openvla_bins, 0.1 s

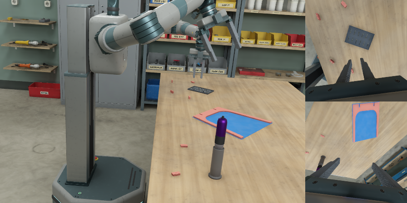R 308 -207 1393, 42 90 13, 82 -44 37, 128. L 281 -159 2073, -6 94 33, 99 10 -10, 34. Base. Camera 632, 6 -94 -33

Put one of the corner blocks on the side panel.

128 128 128 128 128 128 255 128 128 128 128 128 128 68 127 115 132
